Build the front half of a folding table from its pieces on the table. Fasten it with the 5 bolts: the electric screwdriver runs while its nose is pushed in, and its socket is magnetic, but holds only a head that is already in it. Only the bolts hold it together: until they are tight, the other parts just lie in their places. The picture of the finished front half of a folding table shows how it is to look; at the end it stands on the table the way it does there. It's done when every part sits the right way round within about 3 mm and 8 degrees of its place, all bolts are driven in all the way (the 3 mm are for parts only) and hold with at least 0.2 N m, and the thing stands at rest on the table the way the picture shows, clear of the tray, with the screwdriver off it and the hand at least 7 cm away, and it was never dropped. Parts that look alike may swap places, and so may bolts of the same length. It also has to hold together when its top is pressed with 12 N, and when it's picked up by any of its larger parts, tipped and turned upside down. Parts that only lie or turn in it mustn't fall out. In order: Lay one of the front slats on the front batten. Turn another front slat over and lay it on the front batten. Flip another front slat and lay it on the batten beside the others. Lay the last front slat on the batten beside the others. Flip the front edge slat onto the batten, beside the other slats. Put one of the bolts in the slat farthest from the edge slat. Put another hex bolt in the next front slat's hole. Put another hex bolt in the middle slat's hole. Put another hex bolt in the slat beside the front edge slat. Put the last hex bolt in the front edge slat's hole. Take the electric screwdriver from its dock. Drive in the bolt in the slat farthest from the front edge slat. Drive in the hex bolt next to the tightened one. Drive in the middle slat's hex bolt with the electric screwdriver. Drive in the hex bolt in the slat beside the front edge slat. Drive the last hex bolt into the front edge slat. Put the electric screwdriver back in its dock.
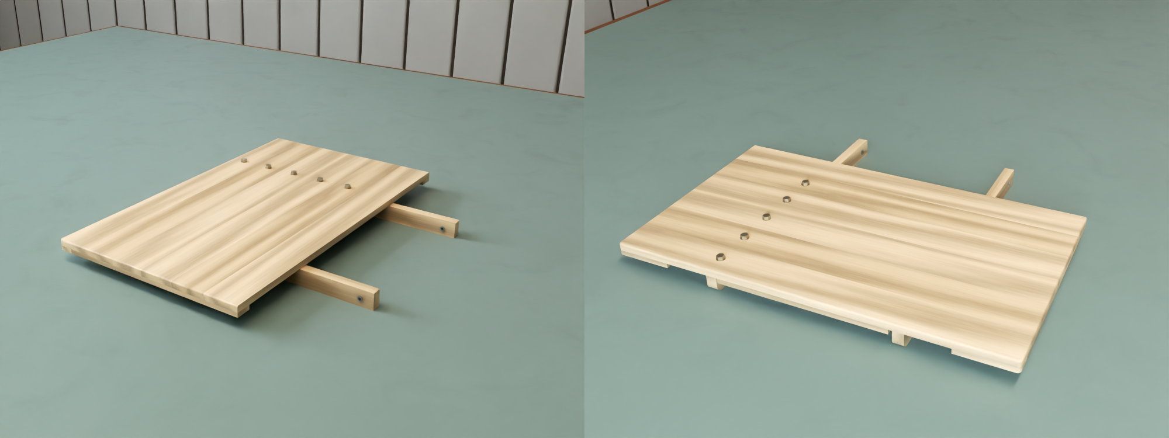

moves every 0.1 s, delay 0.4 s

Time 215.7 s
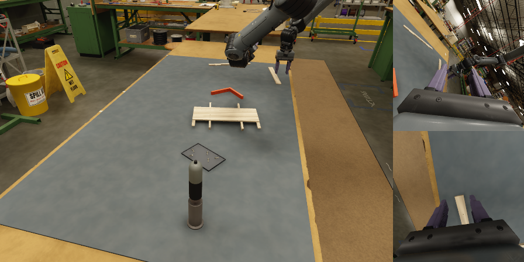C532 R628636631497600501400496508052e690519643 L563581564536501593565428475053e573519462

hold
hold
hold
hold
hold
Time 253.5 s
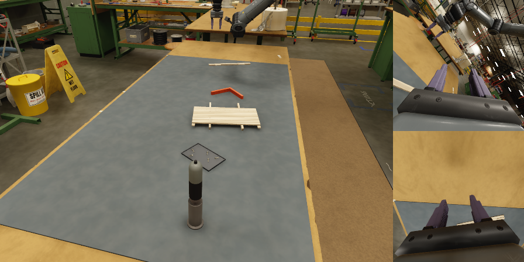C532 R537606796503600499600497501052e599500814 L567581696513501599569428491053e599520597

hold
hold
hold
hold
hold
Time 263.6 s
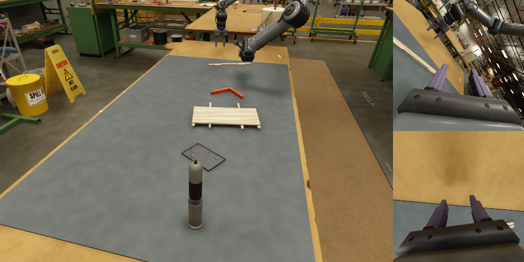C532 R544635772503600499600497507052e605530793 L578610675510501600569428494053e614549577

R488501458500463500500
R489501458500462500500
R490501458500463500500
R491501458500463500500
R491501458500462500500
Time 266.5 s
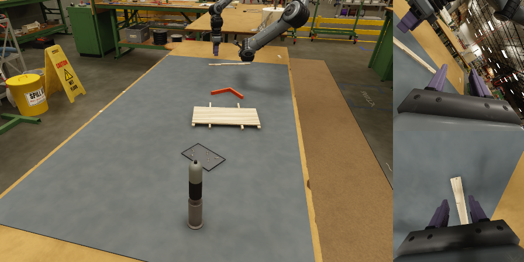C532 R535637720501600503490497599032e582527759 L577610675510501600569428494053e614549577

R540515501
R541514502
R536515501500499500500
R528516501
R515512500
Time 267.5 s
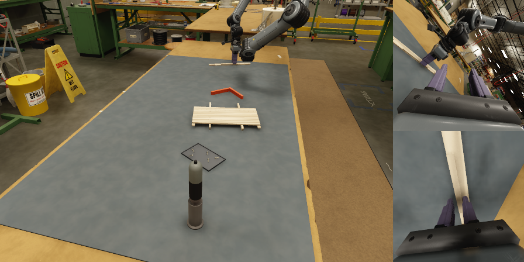C532 R568652721500600503489497599022e596537773 L578610675510501600569428494053e614549577

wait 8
R499501501
R498502501
R498503501
R498504500
R499504500
R500503500
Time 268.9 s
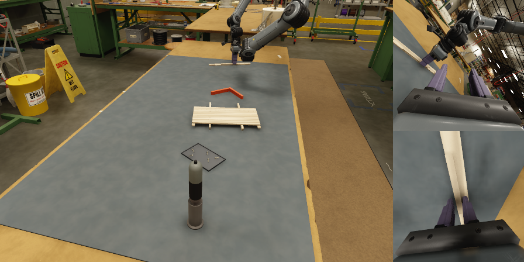C532 R568653722500600503489497599022e596537773 L578610675510501600569428494053e614549577

R501504500
R500500500
hold
hold
hold
hold
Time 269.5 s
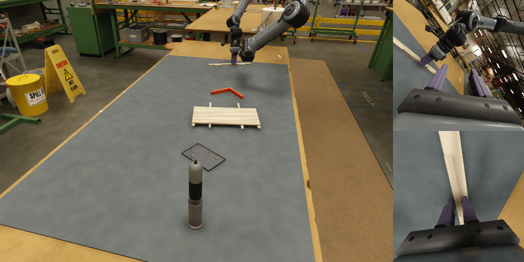C532 R567654722500600503489497599022e596537772 L577610675510501600569428494053e614549577

hold
hold
R501500501
hold
hold
R500500500500500500488
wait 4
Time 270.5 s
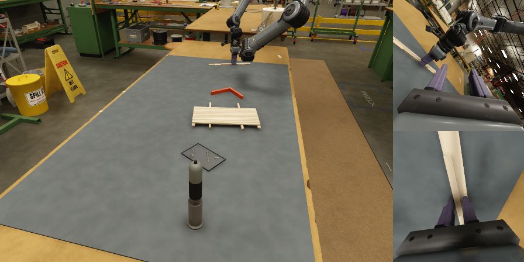C532 R567654722500600503489497599022e596537772 L578610675510501600569428494053e614549577

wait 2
R500497500
R500492500
R499484500
R499478500
R499472500
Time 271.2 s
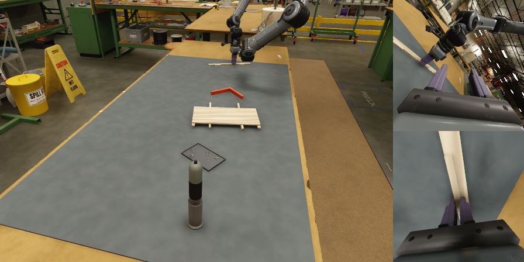C532 R568653722500600503489497599013e596537773 L578610675510501600569428494053e614549577

R500469500
R500473500
R499481500
R500490500500500500500
hold
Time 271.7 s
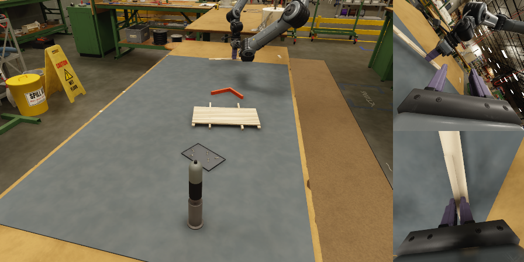C532 R567640722500600503489497599013e595532779 L578610675510501600569428494053e614549577

hold
hold
hold
hold
hold
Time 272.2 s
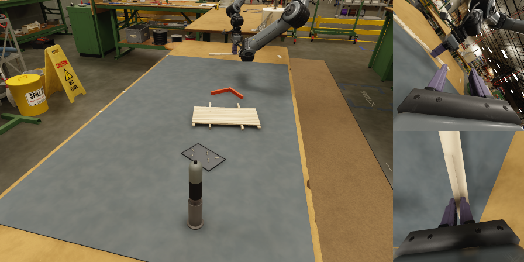C532 R567635722500600503489497599013e595530782 L578610675510501600569428494053e614549577

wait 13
R499499500 L499500500500500498489
R498494499 L498499500499500492500
R497488497 L495497500498500483500
R496481494 L492494499497500472500
R495477491498501500500 L489492499496500463500
R493477490494501500500 L487492499495500458500
R492479490491501501500 L486491499495500456500
R492483488487502501500 L486490499495500456500
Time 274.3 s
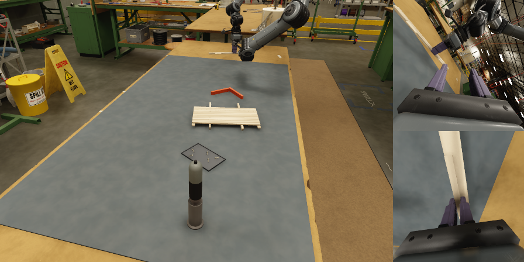C532 R566631721500600503489497599013e593528782 L576609675510501600553416495053e614549577

R493485487484502501500 L487489499495500456500
R494486488483502501500 L487489499495500455500
R494485489483502501500 L488490499495500455500e498505512
R493484489483502502500 L487490498495501456500e496503509
R493484488483503502500 L487490499495500456500e493500503
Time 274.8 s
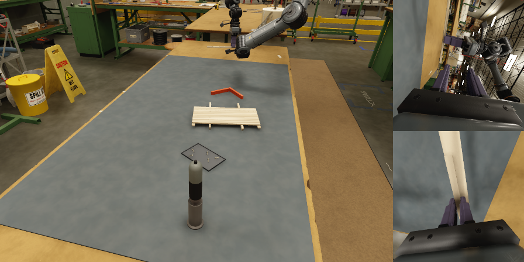C532 R562620715499599486492514599013e596525789 L569603674510502599474403504042e614551581

R493484488482502501500 L486490498495500455500e491497499
R492484488482502501500 L486490498495500455500e489495498
R491484489483502500500 L485489499495500456500
R492484490483502500500 L486489499495500456500e491496500
R493484489482502501500 L487490499495500455500e490494496
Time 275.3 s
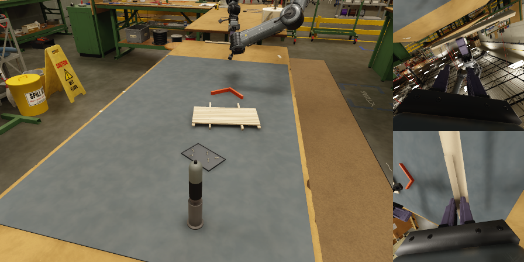C532 R559611709495589455495545589013e604524798 L562597673511501599410458511042e611552584

R493484489482502501500 L487491497495500455500e490495498
R493483490483502500500 L487490498495500455500e490496500
R494483490483501500500 L486489499495500455500e490495499
R493483490483501500500 L487490499495500455500e491496500
R494483490483501500500 L488491500495500457500e491497501
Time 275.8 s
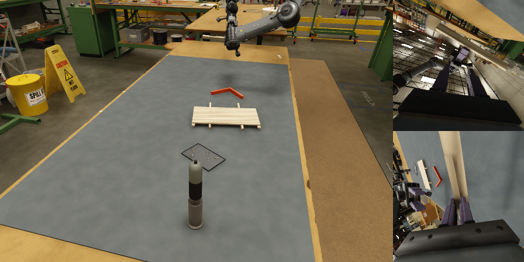C532 R554602703492569428497572569013e610526801 L554591672512500599410542511042e606549583

R493483491482501500500 L489493503496500460500e491497501
R493483491482501500500 L491494507496500467500
R493482491483501500500 L496496514497500478500
R495482492483501499500 L500498521499500489500
R495484494484500499500 L502500525500500496500
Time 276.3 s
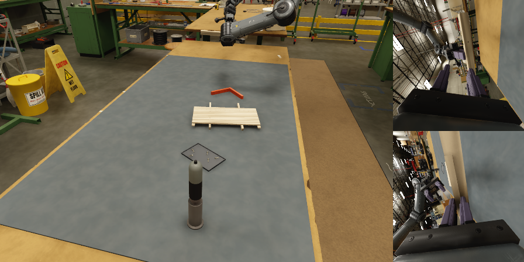C532 R551593698491542410499591542013e613530799 L546586672512499599473596504042e601547584

R496486494486500500500 L503500524
R496489495489501500500 L502499518
R498494497493500500500 L502499511
R499497498497500500500 L501500505
hold
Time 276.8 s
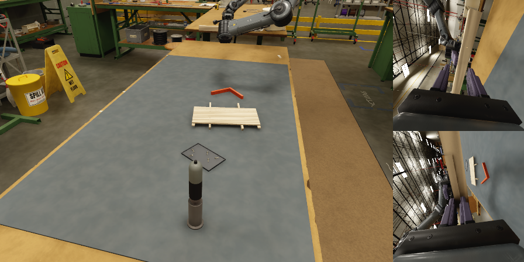C532 R547584694490512401500599512013e614536794 L545584682511499599502600501042e600550590

R500500500
hold
hold
hold
hold
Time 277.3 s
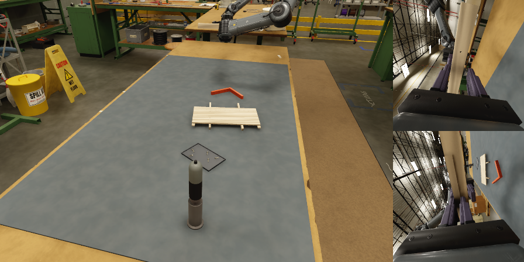C532 R547581693489503401500600503013e614537793 L546584686511499599502600501042e601551592

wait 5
L500498502
L501497504
L501498505
L501499505
L501499506
L501500506
L501500506
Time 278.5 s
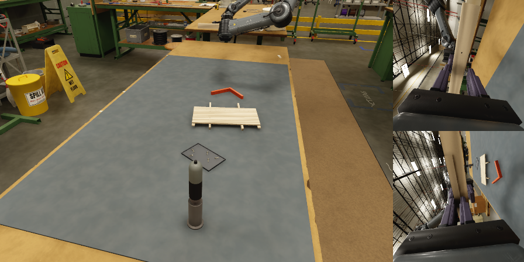C532 R547581693489503401500600503013e614537793 L546583687511499599502600501042e601551592

L500500506
L501500507
R500500500 L500500500
hold
hold
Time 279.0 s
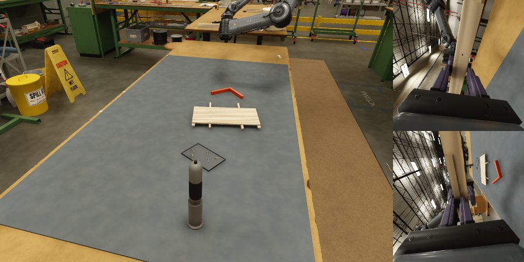C532 R546581693489503401500600503013e614537793 L546583690511499599502600501042e601552594

hold
hold
hold
hold
hold
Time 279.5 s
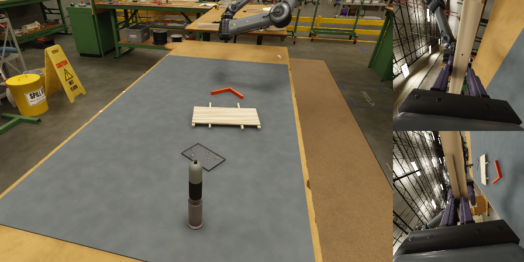C532 R546581693490503401500600503013e614537793 L546583690511499599502600501042e601552594

hold
L500500499500500499500
hold
hold
L500500500500499500486
hold
L500500500
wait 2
